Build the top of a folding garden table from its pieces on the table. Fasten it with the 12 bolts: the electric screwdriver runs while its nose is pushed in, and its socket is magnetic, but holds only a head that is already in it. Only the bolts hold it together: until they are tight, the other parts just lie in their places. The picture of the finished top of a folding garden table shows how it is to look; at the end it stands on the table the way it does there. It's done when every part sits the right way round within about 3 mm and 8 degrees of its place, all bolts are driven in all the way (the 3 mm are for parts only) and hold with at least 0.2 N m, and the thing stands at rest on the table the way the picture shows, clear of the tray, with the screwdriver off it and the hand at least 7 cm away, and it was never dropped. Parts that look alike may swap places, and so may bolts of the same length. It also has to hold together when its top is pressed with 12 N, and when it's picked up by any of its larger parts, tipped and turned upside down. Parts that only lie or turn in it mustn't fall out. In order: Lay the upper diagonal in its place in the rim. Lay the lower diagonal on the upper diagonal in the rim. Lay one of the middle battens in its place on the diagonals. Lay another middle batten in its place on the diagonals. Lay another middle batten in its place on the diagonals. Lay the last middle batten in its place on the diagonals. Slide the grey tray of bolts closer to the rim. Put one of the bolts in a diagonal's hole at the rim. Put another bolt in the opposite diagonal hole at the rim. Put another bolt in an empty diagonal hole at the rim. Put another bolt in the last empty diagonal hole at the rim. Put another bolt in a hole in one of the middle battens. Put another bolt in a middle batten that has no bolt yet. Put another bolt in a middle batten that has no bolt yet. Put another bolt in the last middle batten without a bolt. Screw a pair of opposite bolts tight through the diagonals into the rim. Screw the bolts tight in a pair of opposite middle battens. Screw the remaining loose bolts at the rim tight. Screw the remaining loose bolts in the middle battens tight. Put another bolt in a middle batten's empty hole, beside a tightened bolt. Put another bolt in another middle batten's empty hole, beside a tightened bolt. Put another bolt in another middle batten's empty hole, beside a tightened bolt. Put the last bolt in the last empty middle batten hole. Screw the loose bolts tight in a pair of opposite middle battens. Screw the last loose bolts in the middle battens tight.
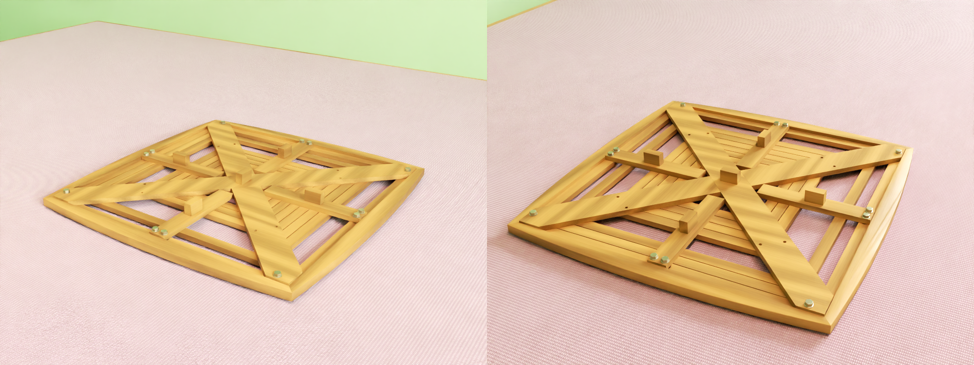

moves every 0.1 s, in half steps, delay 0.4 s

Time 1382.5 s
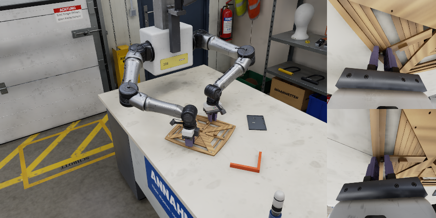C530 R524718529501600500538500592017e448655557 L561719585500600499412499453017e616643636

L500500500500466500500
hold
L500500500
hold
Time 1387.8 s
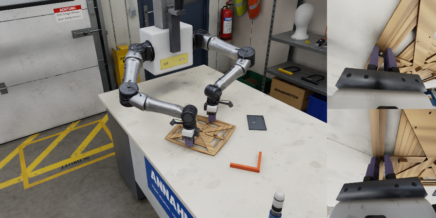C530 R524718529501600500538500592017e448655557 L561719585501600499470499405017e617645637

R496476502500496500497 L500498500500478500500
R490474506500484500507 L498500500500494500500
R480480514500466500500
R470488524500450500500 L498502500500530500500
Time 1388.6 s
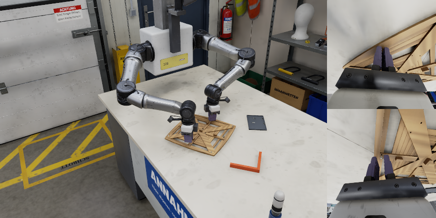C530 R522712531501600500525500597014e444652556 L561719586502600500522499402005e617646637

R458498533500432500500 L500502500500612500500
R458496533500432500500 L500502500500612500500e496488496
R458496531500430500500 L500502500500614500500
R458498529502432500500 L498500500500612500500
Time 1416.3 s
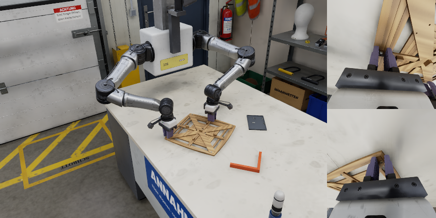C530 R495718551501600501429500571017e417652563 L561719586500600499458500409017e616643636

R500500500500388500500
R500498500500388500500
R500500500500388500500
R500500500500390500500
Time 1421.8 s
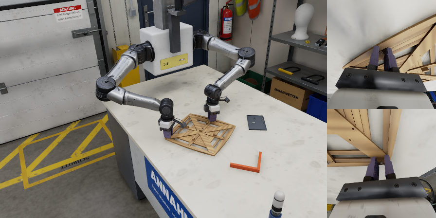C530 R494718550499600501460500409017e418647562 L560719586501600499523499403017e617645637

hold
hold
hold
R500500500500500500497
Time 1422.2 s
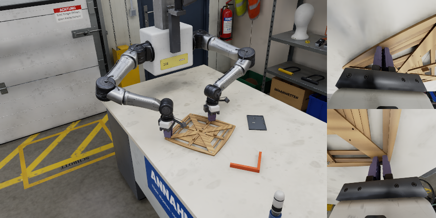C530 R494718550499600501460500409007e418648562 L560719586501600499523499403005e617645637

hold
R500500500500522500500e502496498
R500502500500566500506
R500502500500600500500 L500502502
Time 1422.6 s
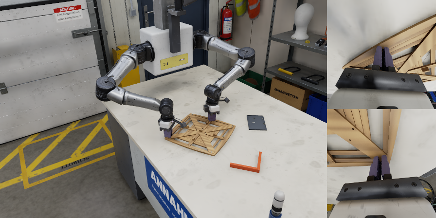C530 R494718550499600501460500409006e418648562 L560719586501600499523499403005e617645637

R500502500500612500500 L500508502
R500502500500612500500 L500514502
R500502500500612500500e498506502 L500520504
R500502500500612500500 L500526504
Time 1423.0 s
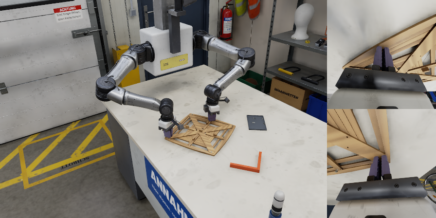C530 R494718550499600501424500435006e418648562 L560719586501600499523499403005e617645637

R500502500500614498500 L500532504
R500502500498612498500 L500534504502520500500
R500502500498612500500e500508500 L500534504502560500500e494508494
R500502500500612500500 L500534504500592500500
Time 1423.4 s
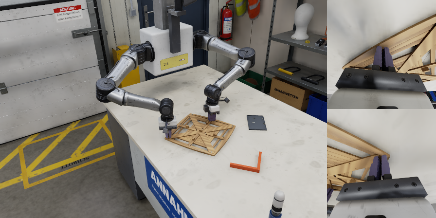C530 R495718551500600501400499504006e417650562 L560719586501600499523499403005e617645637

R500502500500612498500 L500534504500606500500
R500502500500614498500 L500536504500608500500e492506494
R500502500500614500500 L500536504500608500500
R500502500500612500500 L502536504500606500500
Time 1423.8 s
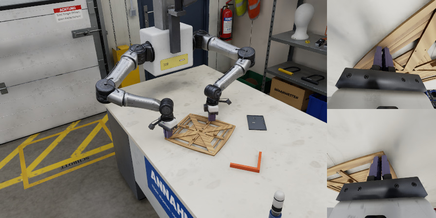C530 R495718551500600501438499578006e417651563 L560719586501600499494499400005e617645636

R500502500498612500500 L500536504500606500500e492508494
R500502500498612500500 L500536504500606498500
R500502500500612498500 L500536504502608498500
R500500500498612498500e498508502 L500536504502608500500e492510494
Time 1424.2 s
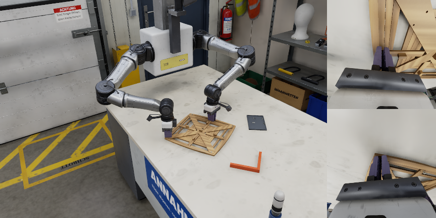C530 R496718550500600501519499598006e416654564 L561719585500600498424499435005e616642636

R500500500498612500500 L500536506500608500500
R500500500500612500500 L500536506500608498500
R500502500500614500500 L500536508502608498500e492510494
R500502500498614500500 L502536508502586500500
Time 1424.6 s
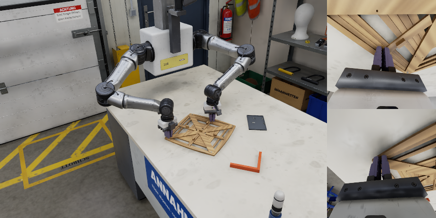C530 R496718549501600500587499550006e416657565 L560719584499600499400499509005e616640635

R500502500498612500500 L502536508500544500500
R500502500500612500500e498508502 L504532508
R500500500500612500500 L504524506502504498500
R500500500498592500500 L504514506
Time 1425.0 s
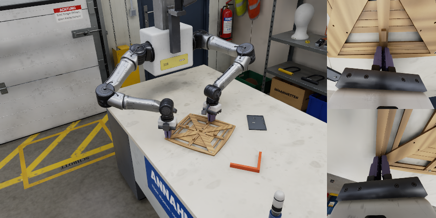C530 R495718549500600500594500467006e416659565 L559719584499600500435499576005e615638634

R500500500498546500500 L504506504
R500500500500512500514 L504500504502500500514
R500500500500502500511 L504500504502500500512
R500500498500500500500 L502500502500500498500
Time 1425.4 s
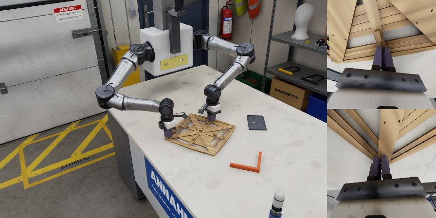C530 R494718549499600500539501408006e416661566 L559719584498600500445499583005e615638634

R498500498 L502500500
R498500498500478500500
R500500500500432500500 L502498498
R500500500500398500500
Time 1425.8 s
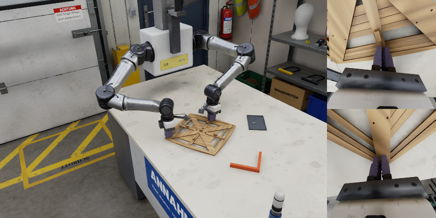C530 R495718550499600500527500404006e416662566 L559719584498600500445499583005e615638634

R500500500500388500500e502484494
R500502500500388500500
R500502500500388500500
R500502502500388500500
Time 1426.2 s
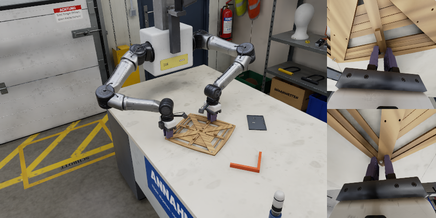C530 R495718549500600500558500419017e416661566 L560719584499600500445499583017e615638634

R500500500500388500500
R500500500500388500500e502484496
R500500500500386500500 L500500500
R500500498500388500500
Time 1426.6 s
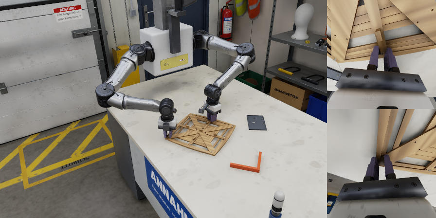C530 R495718549500600500600500490017e416659565 L560719584499600500445499583017e615637634

R500502500500388500500
R500502502500386500500
R500500500500388500500e500486496
R500500500500388500500
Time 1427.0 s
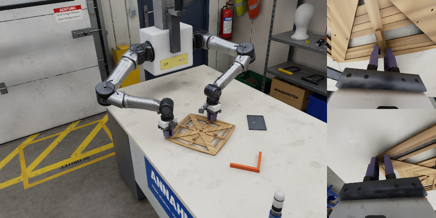C530 R496718549500600500565500576017e416655564 L560719584499600500445499583017e615637634

R500500500500388500500
R500500500502388500500
R500500500502388500500
R500500500500386500500e502486496
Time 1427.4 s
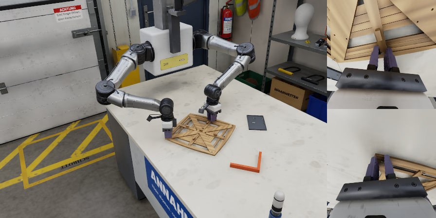C530 R496718550501600500495500600017e417654564 L560719584499600500445499583017e615637634

R500500500500386500500
R500500500500388500500
R500500500500388500500
R500500500500388500500
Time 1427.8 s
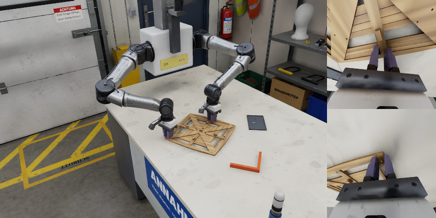C530 R495718551500600501421500562017e417652563 L560719584499600500445499583017e615637634

R500500500500388500500e504486496
R500500500500388500500
R500500500500386500500
R500500500500408500500
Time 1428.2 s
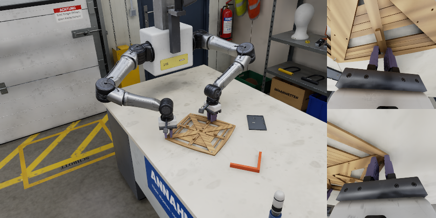C530 R494718551500600501402500480017e417650563 L560719584499600500445499583017e615637634

R500500500500454500500
R500500500500488500500
hold
hold
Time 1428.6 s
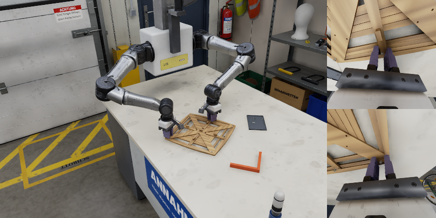C530 R494718550500600501449500414017e418647562 L560719584499600500445499583017e615637634

hold
hold
hold
hold
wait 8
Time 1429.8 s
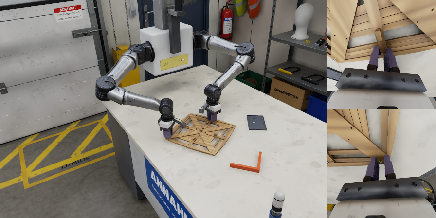C530 R494718550500600501459500409017e418647562 L560719584499600500445499583017e615637634

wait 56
R502502500
R504502500500500502489
L500494500
L500488500
L502478498500496500500
R500500500500504500500 L504472496500490500497
R500502500500542500500 L514476490500474500507e504482504
R500502500500586500500 L524484484500456500500
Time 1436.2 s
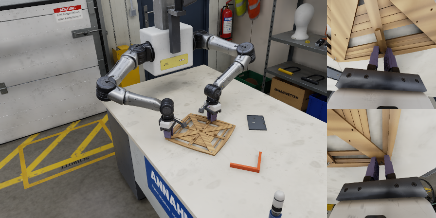C530 R495718550499600501459500409013e419647562 L560718584499600500445499583017e615637634

R500502500500608500497 L532490478500442500500
R500502500500612500505 L536496475500432502500e506502506
R500502500500612500500e494516502 L538494473500428500500
R500502500500614500500 L538496473500428500500e504500502
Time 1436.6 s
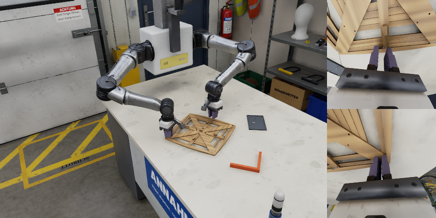C530 R495718550499600501440500420006e419647562 L562712582499600500433499574016e616634635

R500502502500614498500e494516500 L538496473500426500500
R502502502498612500500 L540490473500426500500
R502502502500612500500 L540494473500426500500
R502502502500612498500 L540498473500428500500e498498498
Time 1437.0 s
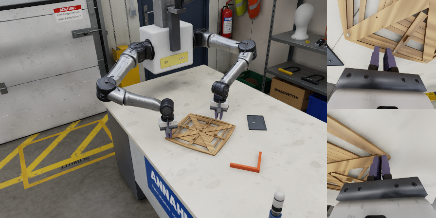C530 R495718551499600502400499493006e418649562 L570712577499600500405499531014e617634636

R502502502500612498500 L538498475500430500500
R504502500500612500500 L536498475500432500500
R504502500500612500500 L530506482500446500500
R504502500500612498500 L522514488500464498500
